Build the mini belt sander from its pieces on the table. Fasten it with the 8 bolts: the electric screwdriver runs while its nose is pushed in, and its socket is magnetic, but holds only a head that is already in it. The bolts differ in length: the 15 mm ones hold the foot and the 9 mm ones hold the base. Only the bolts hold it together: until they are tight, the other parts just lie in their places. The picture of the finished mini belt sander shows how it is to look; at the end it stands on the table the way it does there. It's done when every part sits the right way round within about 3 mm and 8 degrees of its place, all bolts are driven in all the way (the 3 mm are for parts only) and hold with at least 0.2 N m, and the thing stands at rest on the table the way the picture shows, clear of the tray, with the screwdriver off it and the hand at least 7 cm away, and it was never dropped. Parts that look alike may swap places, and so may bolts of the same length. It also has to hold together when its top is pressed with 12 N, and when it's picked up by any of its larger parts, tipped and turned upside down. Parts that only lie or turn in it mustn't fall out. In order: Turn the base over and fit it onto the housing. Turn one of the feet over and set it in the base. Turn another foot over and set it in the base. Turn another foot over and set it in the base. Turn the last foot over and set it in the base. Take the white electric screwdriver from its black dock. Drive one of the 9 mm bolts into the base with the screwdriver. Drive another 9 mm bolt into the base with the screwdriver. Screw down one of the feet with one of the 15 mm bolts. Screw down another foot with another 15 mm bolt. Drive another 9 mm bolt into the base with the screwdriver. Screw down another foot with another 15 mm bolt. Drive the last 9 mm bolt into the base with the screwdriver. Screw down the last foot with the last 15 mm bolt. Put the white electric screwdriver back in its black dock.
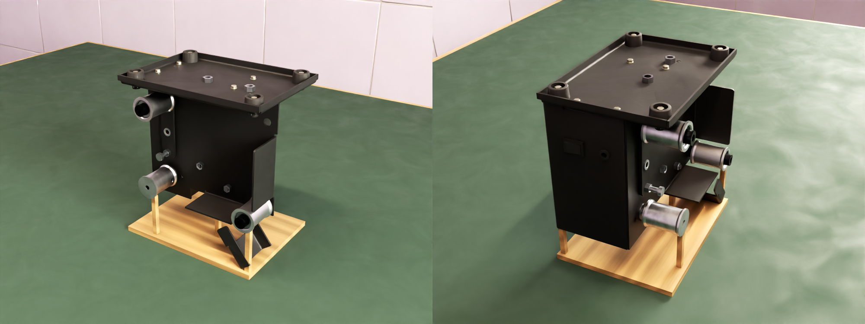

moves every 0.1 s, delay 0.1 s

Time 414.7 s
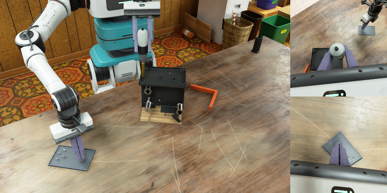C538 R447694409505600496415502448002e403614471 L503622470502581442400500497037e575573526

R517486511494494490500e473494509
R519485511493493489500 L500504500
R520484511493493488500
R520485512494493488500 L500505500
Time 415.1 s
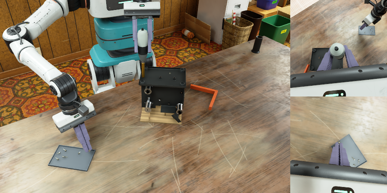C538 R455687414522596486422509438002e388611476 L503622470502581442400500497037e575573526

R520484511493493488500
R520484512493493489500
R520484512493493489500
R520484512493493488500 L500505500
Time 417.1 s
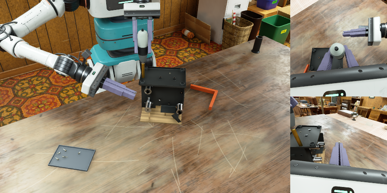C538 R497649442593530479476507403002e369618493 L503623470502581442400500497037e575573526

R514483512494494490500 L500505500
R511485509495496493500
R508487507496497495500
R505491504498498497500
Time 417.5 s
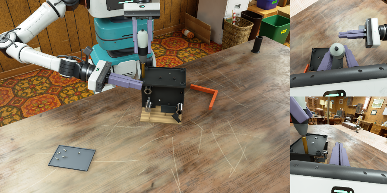C538 R503641448598516485485500401002e372627495 L503623470502581442400500497037e575573526

R502495502499499498500
hold
hold
hold
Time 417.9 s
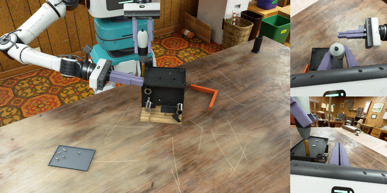C538 R503639448598514486486500401002e372628495 L503623470502581442400500497037e575574526

hold
hold
hold
hold
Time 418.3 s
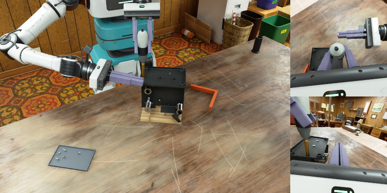C538 R503639448598514486486500401002e372628495 L503623470502581442400500497037e575573525

hold
L500503500
L500501500
L500497500
L500493501
L500488501
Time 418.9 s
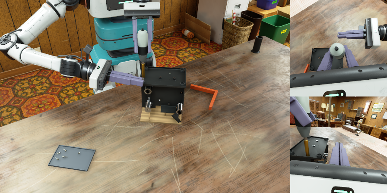C538 R503640448598514486486500401002e372628495 L503622470502581442400500497037e575573526

L500484501
L500489501
R501500500
hold
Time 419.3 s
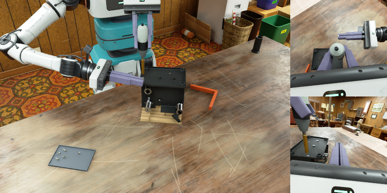C538 R503639448598514486486500401002e372628495 L503618471502582442400500497037e575571526

hold
hold
hold
hold
hold
L500499500
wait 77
L500497500
L502494500
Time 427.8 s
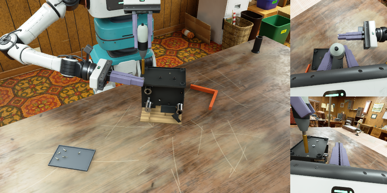C538 R503639448598514486486500401002e372628495 L503618470502582442400500497037e575571526

L506488499
L511482498500501500500
L515475496
L517471493500501500500e510490513
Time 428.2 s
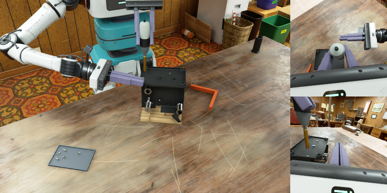C538 R503639448598514486486500401002e372628495 L506613470502582442400500498037e577570528

Re499496498 L513473486
L507478479499502500500
L497486472
L490493467499501500500
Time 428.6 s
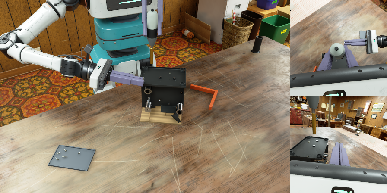C538 R503639448598514486486500401002e372627495 L511601462500582442400500500037e577566530

L484499465499501500500
L483502467499502500500
L486504474
L490504482
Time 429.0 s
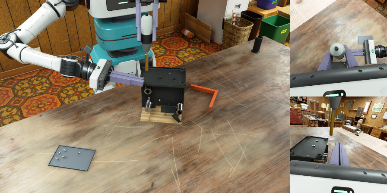C538 R503639448598514486486500401002e372627495 L506601449499582442400500502037e569567525

L495502490
L498501497
L500501500
hold
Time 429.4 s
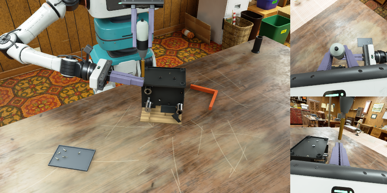C538 R503639448598514486486500401002e372627495 L503603444499581442400500503037e565569522

L500499500
hold
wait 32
L500500501
L500503501
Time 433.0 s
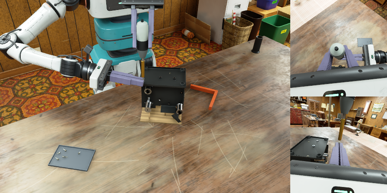C538 R503639448598514486486500401002e372627495 L503603444499581442400500503037e565569522

L501504500
L501503500
hold
L500500501
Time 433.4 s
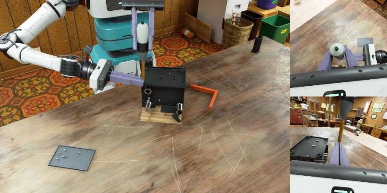C538 R503639448598514486486500401002e372627495 L503605444499581442400500503037e566570522

L500500501
L499500500
L499500500
L500500500
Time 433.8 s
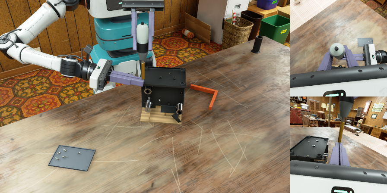C538 R503640448598514486486500401002e372627495 L503605444499581442400500502037e566570522

R500499500
L500500500
L500500501
hold
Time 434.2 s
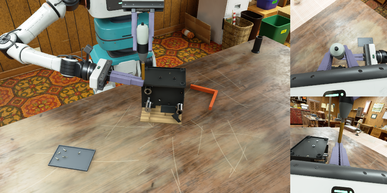C538 R503639448598514486486500401002e372627495 L503606443499581442400500503037e566570522

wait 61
R500500500500500500514
R500500500500500500510
hold
hold
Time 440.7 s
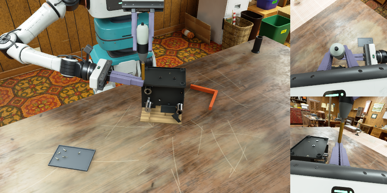C538 R503639448598514486486500401012e372627494 L503606444499581442400500503037e566570522

hold
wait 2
R497500501
R494500501
R490501500501500502500 L501499501
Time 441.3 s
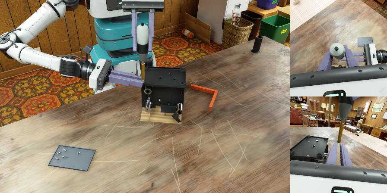C538 R502639448598514486486500401012e371627495 L503606444499581442400500503037e566570522

R487503499502501504497 L502499502
R483506497503502506505 L505500505
R479510495504502509500 L509501510
R477515493506503513500 L515501516e519499510
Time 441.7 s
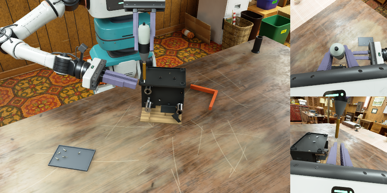C538 R495642447596524484483503401007e366620497 L505606446499581442400500503037e569571523

R477519491507504515500 L520502520501500500500
R477520490507504516500 L523503523
R475521489508504517500 L525504524
R475520489508504517500 L526504524
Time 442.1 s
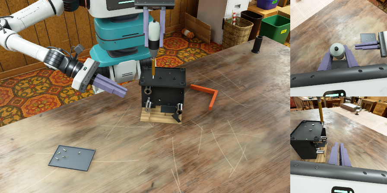C538 R486650443588544483477508403007e364612496 L514608454498581442400500503037e577571528

R475520490508505517500 L526503524e526504522
R475521491508505517500 L526503524
R475521491508504517500 L526502524
R476520491508504517500 L525501524
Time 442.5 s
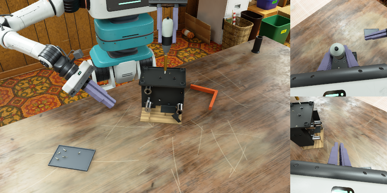C538 R475659438572567484468512406007e365610494 L525609465498581442400500503037e589574537

R476520492508504517500 L525502524
R475520492507504517500 L524502524
R474519491507504517500 L522503522e519504527
R474519491508505517500 L519505518
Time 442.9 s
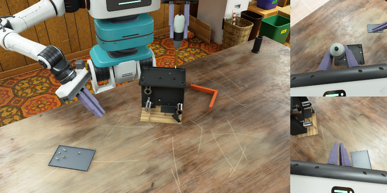C538 R464668435552585489459514410007e369610489 L536611475498581442400500503037e599577549

R474518491508505517500 L515507515
R473518491508504517500 L510508510
R472518492507504517500 L506506505
R472517492507504517500 L503505502
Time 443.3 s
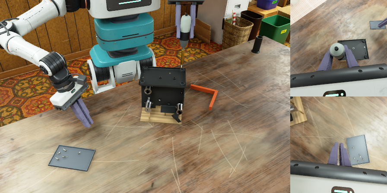C538 R450677430525597499448512415007e379610482 L542614481498582442400500503037e605580558

R473516491508504517500 L501503500
R474516492508504517500
R474517492507505517500 L500499500500501500500
R474517492507504517500 L499499501
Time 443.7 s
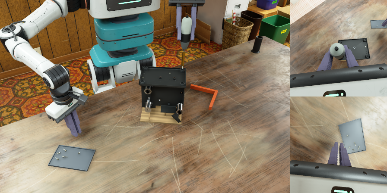C538 R438684426500600510440508421007e389611476 L543615481498582442400500503037e605581558

R476516493507504516500
R479516494506504514500
R482516495505503512500
R487515497503501509500
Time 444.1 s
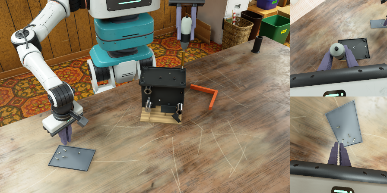C538 R429691423480596521434502425007e402614471 L542615481498582442400500503037e605581558

R492513499501501506500
R496509499
R499505499500500500500
R500502499
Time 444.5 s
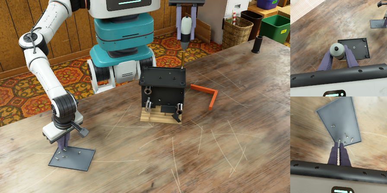C538 R426696423475594522433500425007e405615470 L542615481498582442400500503037e605581558

hold
hold
hold
hold
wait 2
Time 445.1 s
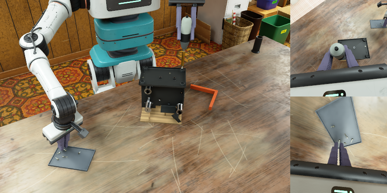C538 R427696423475594522434500425007e406616470 L542615481498582442400500503037e605581558

hold
hold
hold
hold
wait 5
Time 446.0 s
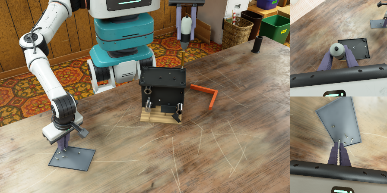C538 R426696423475594522434500425007e406616470 L542615481498582442400500503037e605581558

hold
hold
hold
hold
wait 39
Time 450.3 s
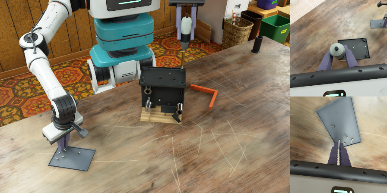C538 R426696423475594522434500425007e406616470 L542615481498582442400500503037e605581558

hold
hold
hold
hold
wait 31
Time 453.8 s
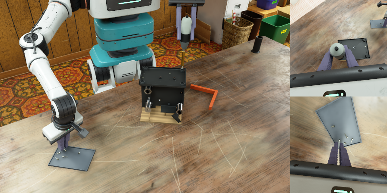C538 R426696423475594522434500425007e406616470 L542615481498582442400500503037e605581558

L500499500
R500502500 L500501500
R501503500 L500502500
R501505500 L501502500
R500505500 L501501500
R499504500 L500501500
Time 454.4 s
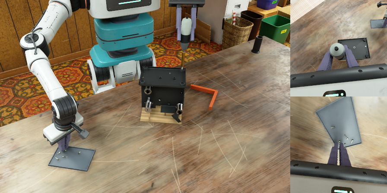C538 R427697423475594522434500425007e407616470 L543616481498582442400500503037e605581558

R498503500
hold
hold
R500500500500500500493
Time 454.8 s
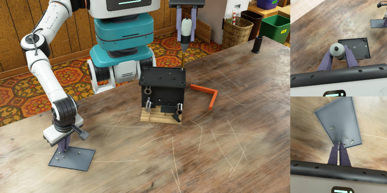C538 R426698423475594522434500425007e407617471 L543617481498582442400500503037e606582558

L500500500
hold
hold
hold
L500500500
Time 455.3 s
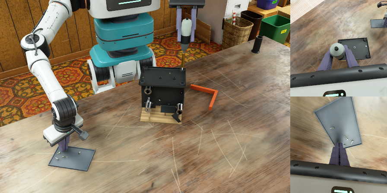C538 R426698423475594522434500425002e407617471 L543617481498582442400500503037e606582558

L500501500
hold
hold
hold
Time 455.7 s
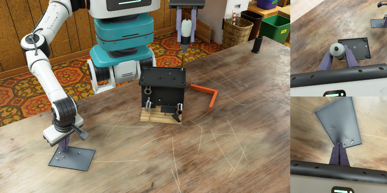C538 R426698423475594522434500425002e407617471 L543618481498582442400500503037e606582558

hold
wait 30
L500500501
L500502501
L500503501
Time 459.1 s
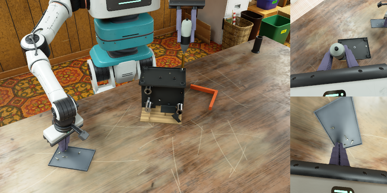C538 R426698423475594522434500425002e407617471 L543618481498582442400500503037e606582559

hold
L500500500
L500500500
hold
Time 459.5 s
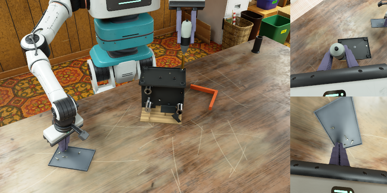C538 R426698423475594522434500425002e407617471 L543619481498582442400500503037e606583559

hold
L500499500
L501500500
hold
L501499502
